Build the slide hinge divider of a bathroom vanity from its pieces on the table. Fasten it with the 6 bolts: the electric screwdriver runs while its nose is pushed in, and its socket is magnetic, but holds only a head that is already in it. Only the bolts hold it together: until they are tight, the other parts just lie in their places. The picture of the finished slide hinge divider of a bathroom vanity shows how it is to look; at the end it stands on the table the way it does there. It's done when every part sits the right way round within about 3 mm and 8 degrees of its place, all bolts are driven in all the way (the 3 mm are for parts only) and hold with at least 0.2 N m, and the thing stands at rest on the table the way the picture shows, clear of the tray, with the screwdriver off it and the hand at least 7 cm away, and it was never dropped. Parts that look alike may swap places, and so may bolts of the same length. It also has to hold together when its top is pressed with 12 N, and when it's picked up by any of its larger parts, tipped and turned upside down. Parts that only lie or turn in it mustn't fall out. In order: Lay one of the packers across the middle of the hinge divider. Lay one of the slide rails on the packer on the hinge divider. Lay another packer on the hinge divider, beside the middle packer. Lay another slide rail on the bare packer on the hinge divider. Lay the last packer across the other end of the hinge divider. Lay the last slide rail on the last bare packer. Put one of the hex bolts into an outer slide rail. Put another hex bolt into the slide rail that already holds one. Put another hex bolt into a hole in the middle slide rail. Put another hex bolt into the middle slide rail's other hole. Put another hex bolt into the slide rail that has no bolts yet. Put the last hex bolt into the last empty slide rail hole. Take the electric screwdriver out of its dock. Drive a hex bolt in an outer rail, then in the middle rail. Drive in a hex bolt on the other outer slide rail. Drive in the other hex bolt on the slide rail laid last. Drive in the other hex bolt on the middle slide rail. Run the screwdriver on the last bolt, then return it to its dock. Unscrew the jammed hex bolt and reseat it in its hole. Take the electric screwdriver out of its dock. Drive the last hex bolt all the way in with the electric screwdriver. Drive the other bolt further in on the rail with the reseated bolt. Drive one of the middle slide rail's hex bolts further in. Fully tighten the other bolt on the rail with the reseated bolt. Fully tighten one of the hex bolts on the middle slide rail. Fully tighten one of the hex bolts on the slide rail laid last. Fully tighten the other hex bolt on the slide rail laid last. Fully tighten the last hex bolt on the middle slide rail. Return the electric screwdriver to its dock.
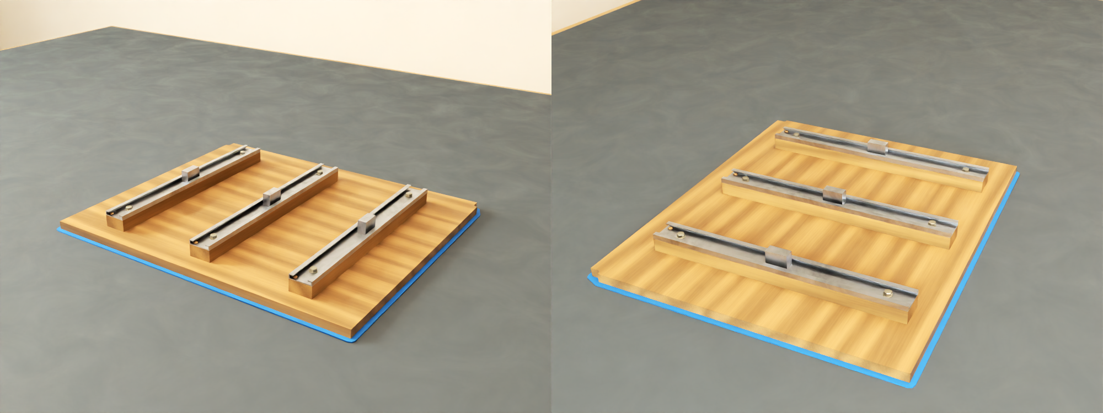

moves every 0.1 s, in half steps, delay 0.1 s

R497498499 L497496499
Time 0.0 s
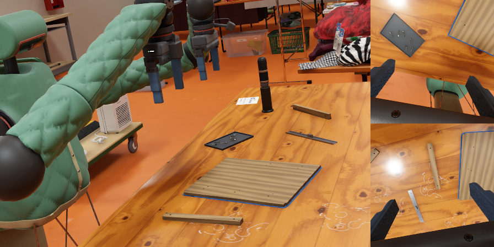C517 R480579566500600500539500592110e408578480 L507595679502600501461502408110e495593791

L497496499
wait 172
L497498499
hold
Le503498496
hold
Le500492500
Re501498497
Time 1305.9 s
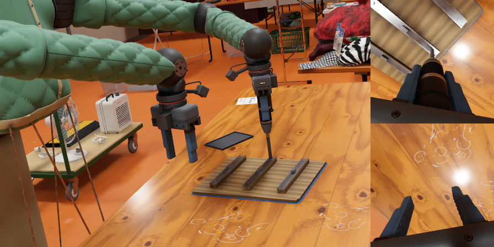C517 R482615551500600499574499432060e393516470 L543624637499600500505500600035e509557759

L498502501
L498502501
L498504501
L498506501
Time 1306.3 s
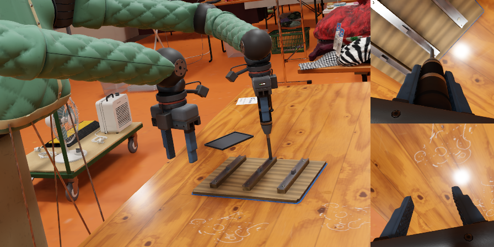C517 R482615551500600499574499432060e393516471 L543625637499600499505501600035e509557758

hold
L498504501
L497504499
hold
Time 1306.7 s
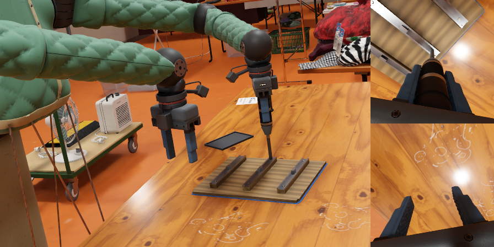C517 R482615551500600499574499432060e393516471 L543625637499600500505500600035e509557758

hold
L498504501
hold
L496504502
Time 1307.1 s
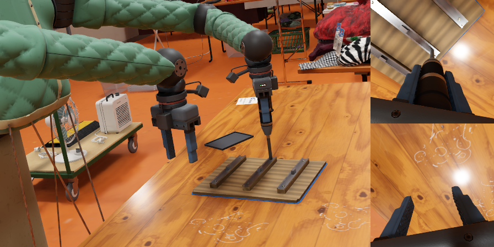C517 R482615551500600499574499432060e393516471 L543625637499600500505500600035e509557758

hold
L497504499
hold
hold
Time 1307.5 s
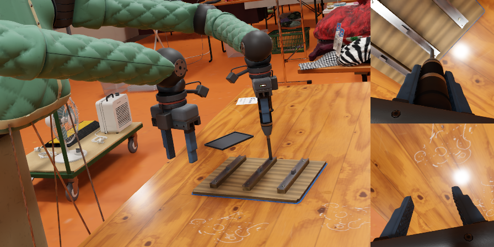C517 R482615551500600499574499432060e393516471 L543625637499600500503500600035e509558758

L497504499
hold
hold
hold
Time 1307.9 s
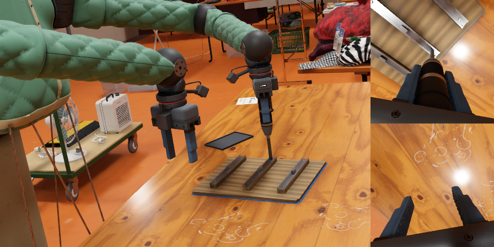C517 R482615551500600499574499432060e393516471 L543625637499600500504500600035e509558758

L497506499
hold
hold
L496506502
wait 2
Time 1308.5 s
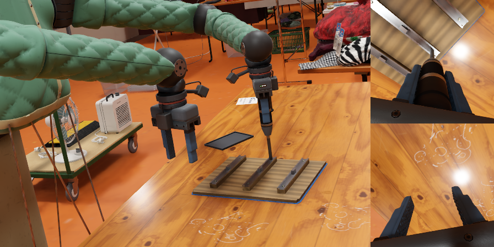C517 R482615551500600499574499432060e393516471 L543626637499600500505500600035e509558758

L497506499
hold
hold
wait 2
L496490500
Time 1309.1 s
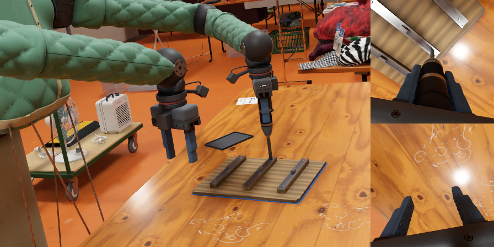C517 R482615551500600499574499432060e393516471 L543626637499600500505500600035e509558758

L496468500
L497436504
L498408510e507462505
L501414538
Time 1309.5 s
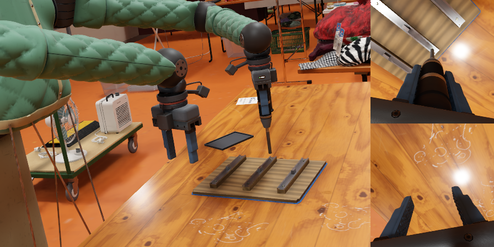C517 R482615551500600499574499432060e393516471 L543617637499600500505501600035e509555759

L505438572
L511462596
L511474605
L512484606
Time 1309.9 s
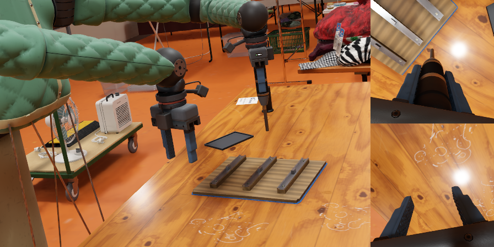C517 R482614551500600499574499432060e393516470 L545606653499600499505501600035e505548771

L512488606
L513488605500500500500e458478567
L512486604
L512482606
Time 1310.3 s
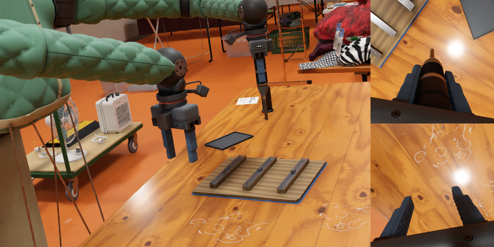C517 R482614551500600499574499432060e393516470 L548604676499600499505501600035e495543788

L508482604
L509482605
L511484609
L513484610
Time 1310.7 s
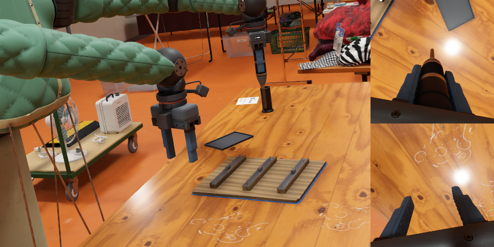C517 R482614551500600499574499432060e393516470 L550601699499600499505501600035e482538804

L515484609
L513484605
L511486605
L511486605
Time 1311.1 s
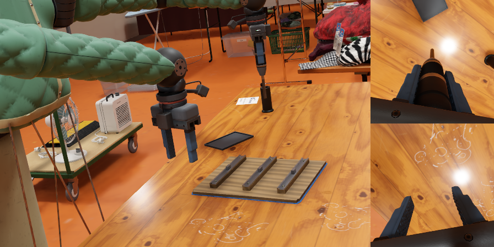C517 R482614551500600499574499432060e393516470 L554599723498600499505501600035e470533815

L513484605
L512482604
L512482606
L509484605
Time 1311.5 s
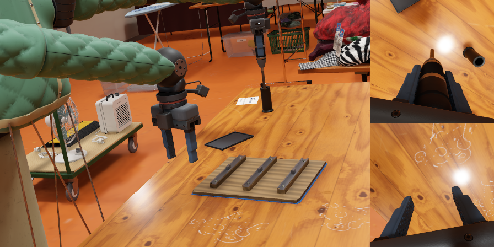C517 R482614551500600499574499432060e393516470 L557597746498600499505501600035e458528823

L510484607
L509482601
L510482598
L510508589
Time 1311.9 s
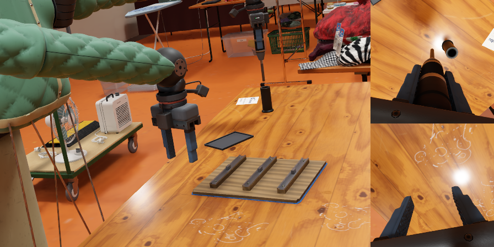C517 R482614551500600499574499432060e393516470 L560594771498600499505501600035e447522829

L506542569
L502572539
L499590512
L498592496
